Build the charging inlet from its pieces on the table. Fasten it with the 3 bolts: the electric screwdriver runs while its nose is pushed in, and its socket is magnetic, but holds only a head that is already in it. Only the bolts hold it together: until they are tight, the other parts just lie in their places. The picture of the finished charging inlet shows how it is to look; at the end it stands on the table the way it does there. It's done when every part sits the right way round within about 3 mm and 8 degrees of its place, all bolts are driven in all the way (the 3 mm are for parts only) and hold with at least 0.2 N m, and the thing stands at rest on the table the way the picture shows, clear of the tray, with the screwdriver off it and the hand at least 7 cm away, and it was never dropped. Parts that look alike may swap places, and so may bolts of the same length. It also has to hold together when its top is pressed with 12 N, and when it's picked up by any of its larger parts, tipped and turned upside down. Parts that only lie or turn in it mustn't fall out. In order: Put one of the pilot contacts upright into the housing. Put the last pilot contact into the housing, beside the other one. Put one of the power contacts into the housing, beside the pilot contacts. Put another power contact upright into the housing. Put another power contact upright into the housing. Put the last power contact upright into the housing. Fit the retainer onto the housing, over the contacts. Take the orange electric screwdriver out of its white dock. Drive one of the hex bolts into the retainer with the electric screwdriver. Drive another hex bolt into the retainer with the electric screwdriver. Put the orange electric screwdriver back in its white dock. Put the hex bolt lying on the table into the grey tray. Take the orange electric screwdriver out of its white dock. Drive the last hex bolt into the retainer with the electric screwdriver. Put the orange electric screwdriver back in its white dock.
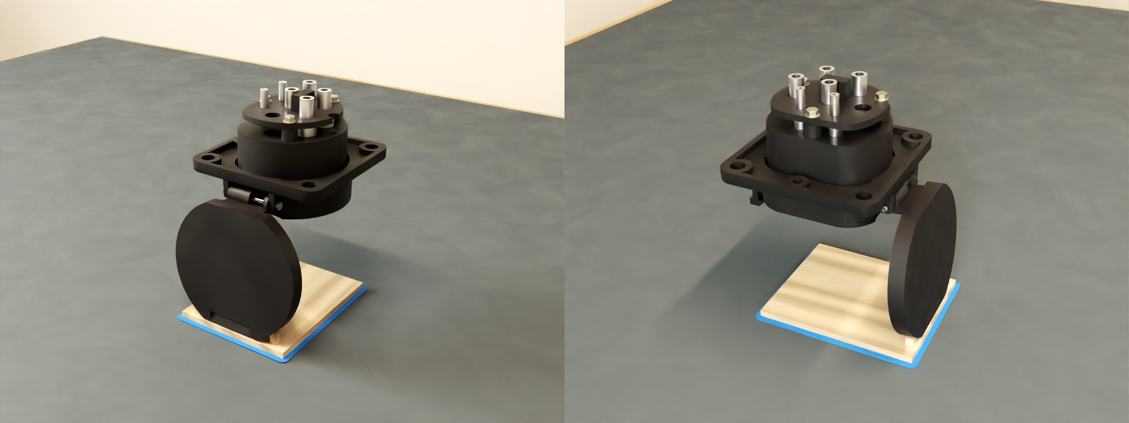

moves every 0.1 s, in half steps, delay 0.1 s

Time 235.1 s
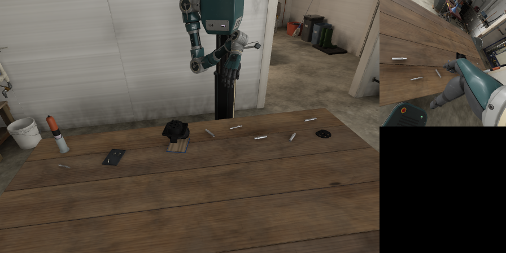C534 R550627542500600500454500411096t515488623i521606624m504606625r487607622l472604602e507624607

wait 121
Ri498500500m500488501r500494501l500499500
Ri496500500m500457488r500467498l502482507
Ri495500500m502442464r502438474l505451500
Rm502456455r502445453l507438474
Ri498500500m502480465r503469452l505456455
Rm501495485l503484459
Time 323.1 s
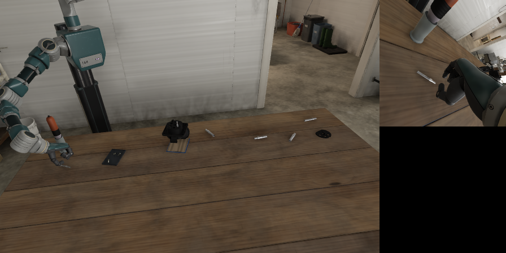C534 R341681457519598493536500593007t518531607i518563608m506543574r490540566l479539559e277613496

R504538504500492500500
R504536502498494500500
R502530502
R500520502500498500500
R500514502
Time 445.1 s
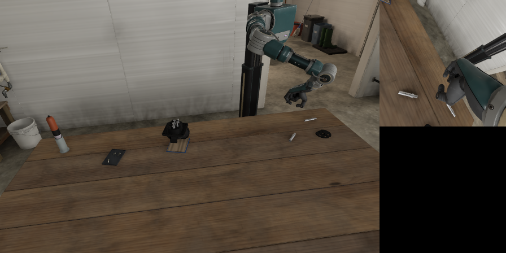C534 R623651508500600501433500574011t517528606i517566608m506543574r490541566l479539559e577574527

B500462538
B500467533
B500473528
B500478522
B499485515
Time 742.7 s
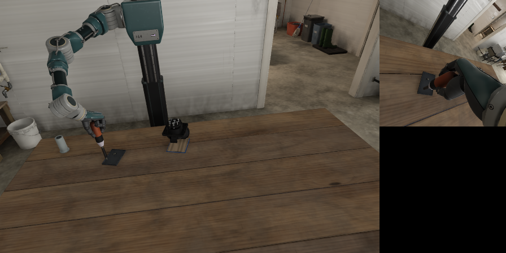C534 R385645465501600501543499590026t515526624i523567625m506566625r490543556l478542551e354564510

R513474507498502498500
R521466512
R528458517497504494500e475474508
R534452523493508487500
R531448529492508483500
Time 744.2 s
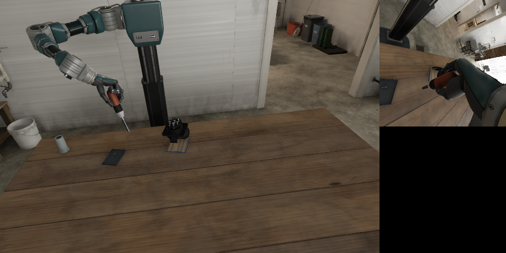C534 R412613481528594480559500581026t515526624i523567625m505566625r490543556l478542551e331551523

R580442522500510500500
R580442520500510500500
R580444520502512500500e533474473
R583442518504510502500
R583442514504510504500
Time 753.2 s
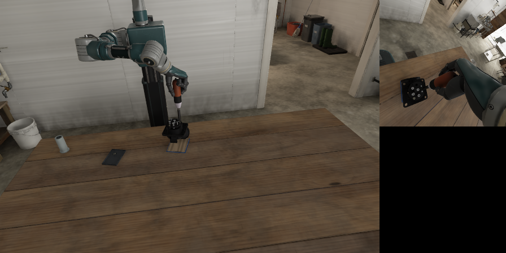C534 R478610484499600500578500563026t516526624i523567625m506566625r490543556l478542551e389562501

hold
hold
Rt502530489
hold
hold
hold
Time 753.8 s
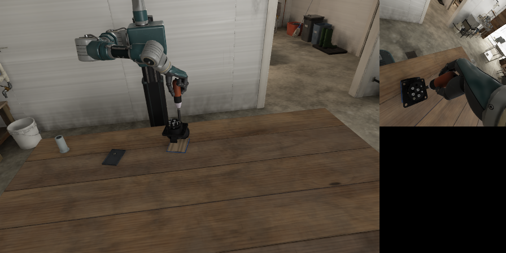C534 R478610484499600500578501563026t515526624i523567625m506566625r490543556l478542551e389562501

hold
hold
hold
Rm500486495
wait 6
R499498506
R495498508
R495498508
R495498506
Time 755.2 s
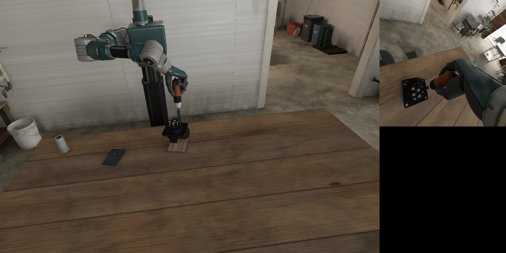C534 R477610485499600500578500563026t515526624i523567625m506566625r490543556l478542551e387562501

R497498506
hold
hold
R502498500
R504500496
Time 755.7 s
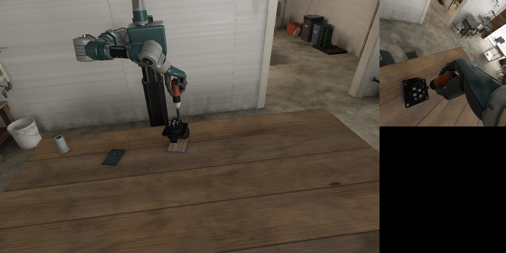C534 R477610485499600500578500563026t515526624i523567625m506566625r490543556l478542551e387562501

R506500497
R508500497
R508498499
R506498501
R506498505t502530489
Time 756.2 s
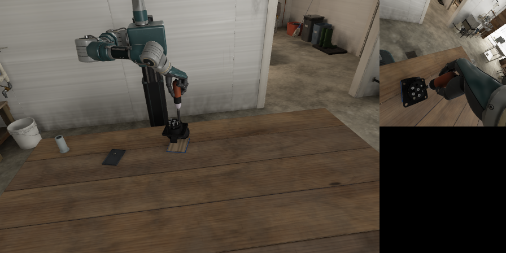C534 R478611484499600500578500563026t515526624i523567625m506566626r490543556l478542551e389563501

R503500506
R499500510
R497500510
R495498510
R495498508
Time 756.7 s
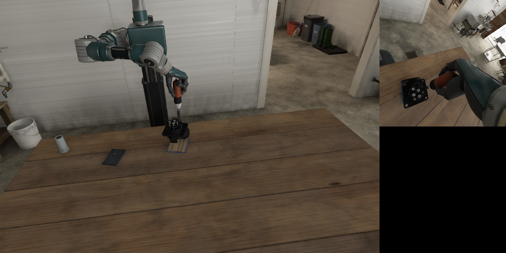C534 R478612485499600500578501563026t514526624i523567625m506567626r490543556l478542551e388563501

R496498504
R500500500
R504500498
R506498499
hold
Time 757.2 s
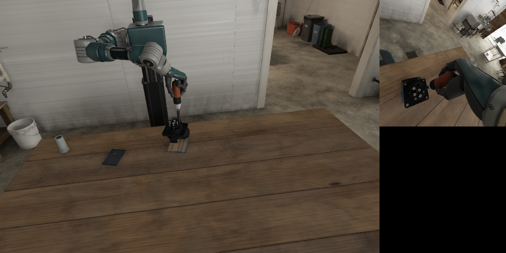C534 R478612485499600500578500563026t514526624i523567625m506567626r490543556l478542551e388564501

hold
hold
Re532680497
R502498502
Rt504529490
R503502506500498500500e496462500
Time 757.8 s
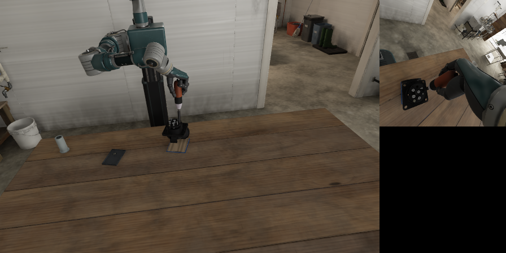C534 R478612485500600500577500563026t514526624i523567625m506567626r490543556l478542551e391586500

R510504519m500485494
hold
hold
hold
hold
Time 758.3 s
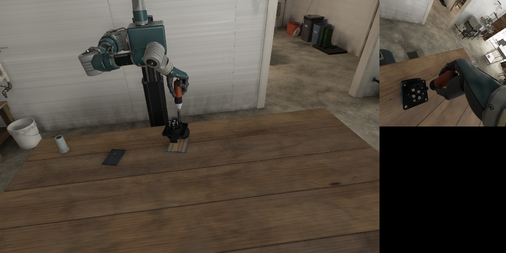C534 R479613487499600500576501565026t514526624i523567625m506567626r490543556l478542551e390576500

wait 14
R502502502
R502504502
R502506504
Rt504529490
R502504502
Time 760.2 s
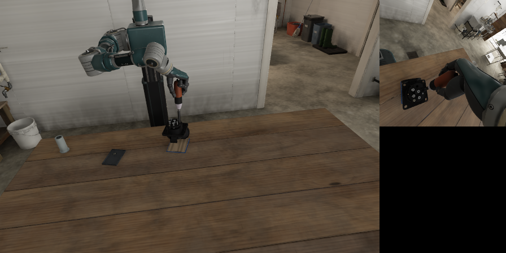C534 R479613487499600500576501565026t514526624i523567625m506567626r490543556l478542551e390577500

hold
hold
R502504504500502500500
hold
R502506502
hold
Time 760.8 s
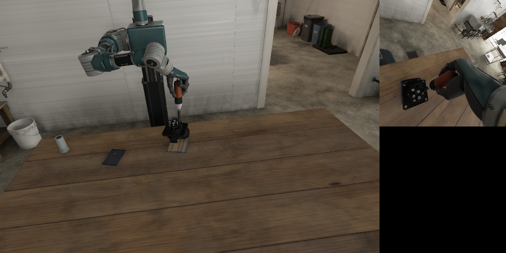C534 R479613487499600499576501564026t515526624i523567625m506567626r490543556l478542551e389577500

hold
hold
R502506504i498481493m500485493
hold
R502506504502502500500t504529490
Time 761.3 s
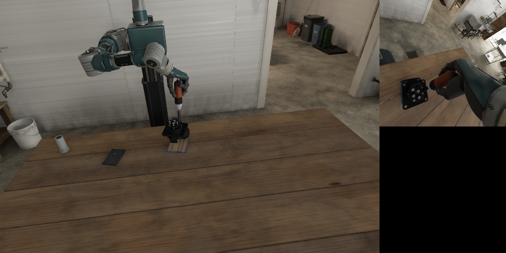C534 R479613487499600499576501564026t515526624i524567625m506566626r490543556l478542551e390577500

hold
Rm499486494
Rt505530489
hold
hold
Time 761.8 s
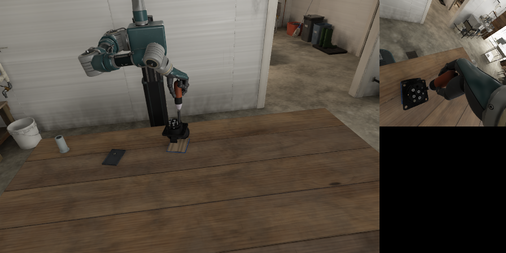C534 R479613487499600500577501564026t515526624i524567625m506566625r490543556l478542551e389577500

Rt505530490
hold
R500506504
hold
R502506502
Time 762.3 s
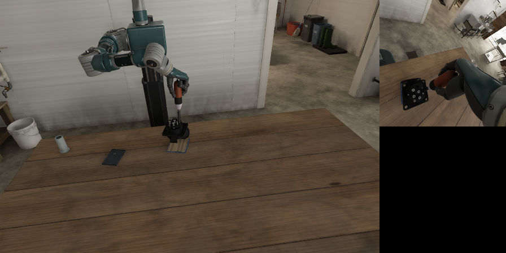C534 R479613487499600500577501564026t515526624i524567625m506566625r490543556l478542551e389577500

R502506502500502500500
Rm500486494
hold
R502506504
hold
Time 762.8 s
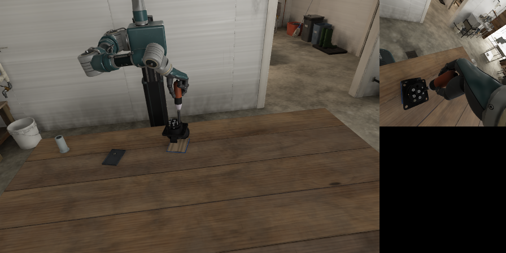C534 R479613487499600499578501563026t515526624i524567625m507566625r490543556l478542551e389577500

hold
hold
R504506502
hold
hold
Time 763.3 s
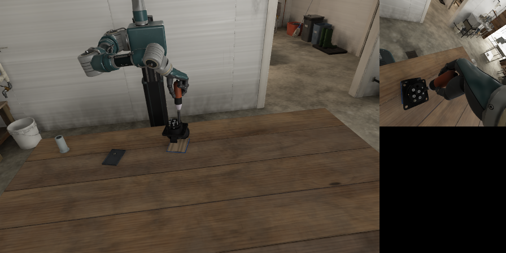C534 R479614486499600499578501563026t515526624i524567625m507566625r490543556l478542551e389577500

hold
R502506504502502500500
Rt505530489
hold
hold
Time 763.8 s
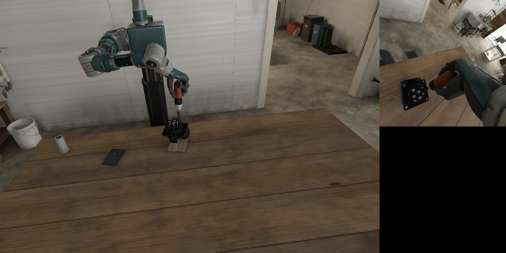C534 R479614487499600500578501562026t516526624i524567625m507566625r490543556l478542551e389577500

Ri496481493
Rm499487495
Rt503530490
Ri498482494
R502506502t501530490
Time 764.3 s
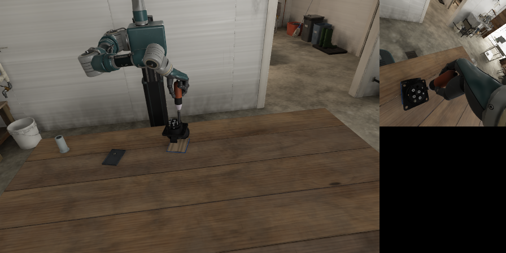C534 R479614487499600500578501562026t518526624i522567625m506565625r490543556l478542551e389577500

R502506504
hold
R500506504500502500500
hold
R502506502t502530490
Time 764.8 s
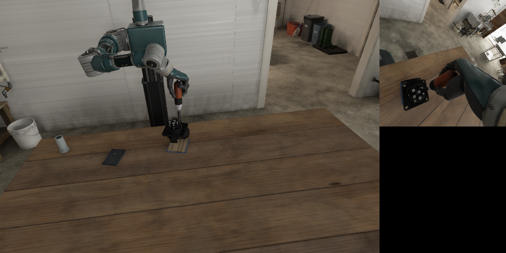C534 R479614487499600500579501562026t516526624i522567625m506565625r490543556l478542551e389577500

hold
Rt501530490
R502506502
hold
hold
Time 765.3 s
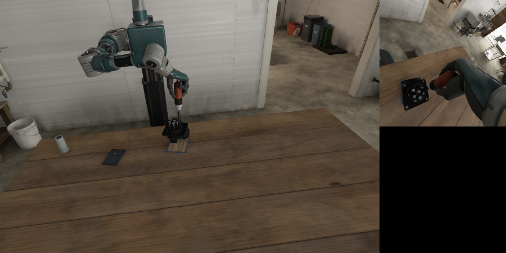C534 R479614487499600500579501562026t514526624i522567625m506566625r490543556l478542551e389578500

hold
Rt504530489m500486494
R502506504500502500500
hold
R502506502t504530490
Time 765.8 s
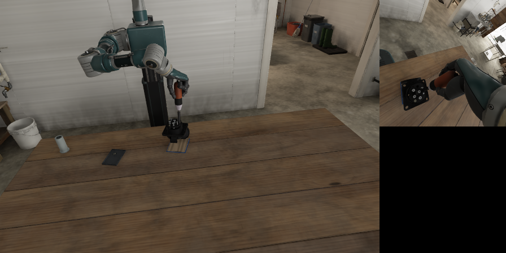C534 R479614487499600499579501561026t514526624i522567625m506566625r490543556l478542551e388578500

hold
R502506502
hold
Rt518531490i498485495
R502506502
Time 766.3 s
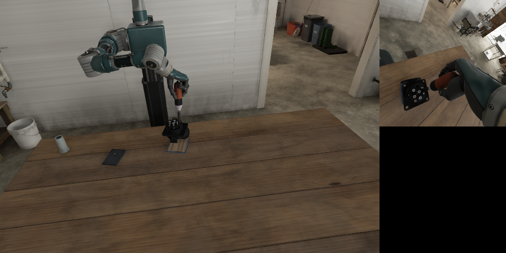C534 R479615487499600500579501561025t504526623i523564624m507566625r490543556l478542551e389578500

R502498502500500500500t521531490
Rt520531489
Rt509532489m499488495
Rt502532489
Rt498531489i499481493m499491496
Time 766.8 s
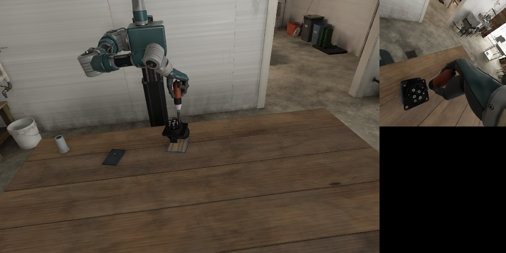C534 R479614487499600500579501562026t521525625i522568625m507563625r490543556l478542551e389577500

hold
R502502500m500490496
R500502496
R501502492500500498500
R499502488
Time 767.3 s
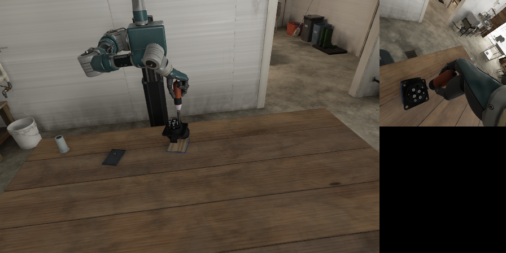C534 R479614486499600500579501561026t517525624i523568625m507564625r490543556l478542551e389578500

R499504490t501519495i498488497m500493497
Rt500503500i500498500m500499500
R502504500500500500500t500499500i500501500m500501500
Ri500502500m500502500
Rt500499499i500503500m500502500
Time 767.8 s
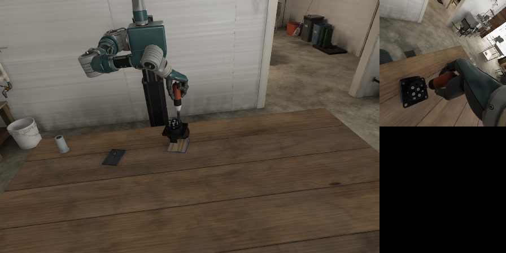C534 R479614484500600500579500561029t517523625i523569625m507565625r490543556l478542551e389578500

Rt500498499i500503500m500503500
R502500504t500495500i500506500m500507500r500499502l500499502
Rt499497500r500499504l501498503
Rt499499500i500502500l501498506
Ri501498500r500499506l500500504
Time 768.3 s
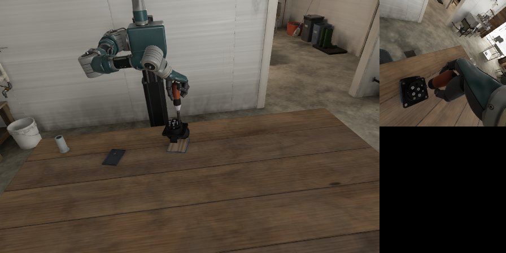C534 R478615484500600500579500561040t516519624i523575625m507573625r490542559l479540553e389578500

Rt499501500r500499505l500500503
R498500504r500499505l500500502
R495500508r500500502
R495500510r500500502l500500501
R497500508l500500501
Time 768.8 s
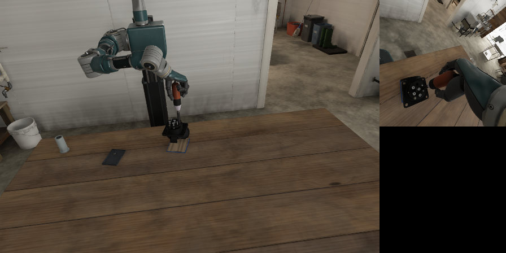C534 R478615484500600500579500561038t515520624i524573625m507573625r490540565l479540558e388579500

hold
hold
Rt500501500m500498500l501499501
Rt500505500i500496500m500495500
hold
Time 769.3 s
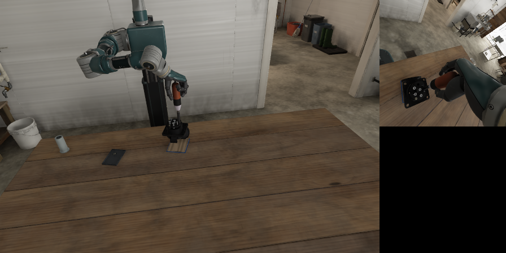C534 R477615485500600500579500561037t515521624i524573625m507572625r490540566l479539559e387579500

Rt500504500i500496500m500495500
Rt500504500i500496500m499500500
Rt500499500i500496500
Rt500503499i499500500m500498499
Rt501515497i499495499m500492498r500500498l500500498
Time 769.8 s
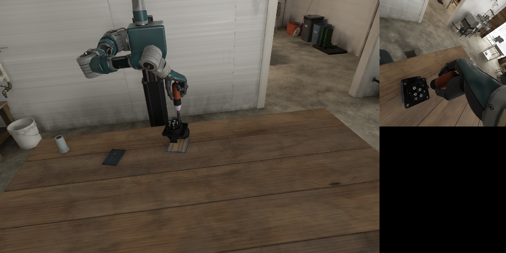C534 R477615485500600500579500561031t515523624i524568625m506569625r490540566l479539560e387579500

Rt502527492i498490497m500487496r500500497l500500497
Rt503531489i498485495m499485494
Rr500500497l501500497
Ri498484495m499484493r500500497
Rt502529489m500484494l501501498
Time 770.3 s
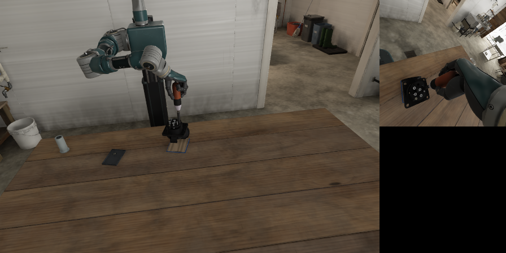C534 R477615485500600500579500561026t516527624i524568625m505568625r490540562l479539556e387579500

Rr500500497l500500498
Rl500500498
Rr500501497l500500498
Rr500501497l500501498
hold
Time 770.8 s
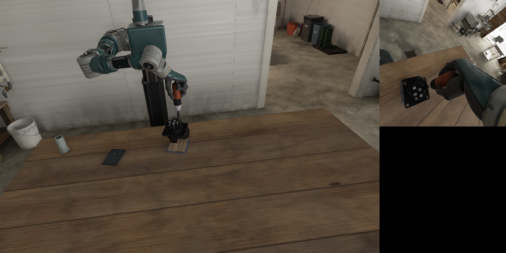C534 R477615485500600500579500561026t516527624i524568625m506567625r490541558l479540552e387579500

Rr500501498l500501499
Rl500501499
Rr499501499
Rr499501499l500501499
Rl500501500
Rr500501499
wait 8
Rt501529490
hold
hold
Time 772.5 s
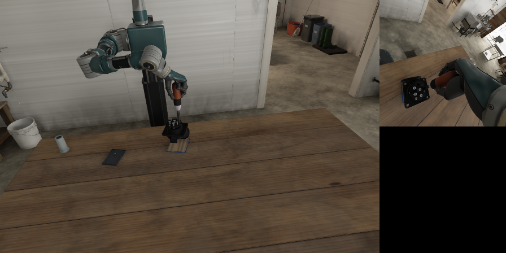C534 R477615485500600500579500561026t515526624i524567625m506567625r490543556l478542551e387579500

Rt502529489
Ri498485496
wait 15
Ri498485495
hold
hold
hold
hold
hold
Rt503530489
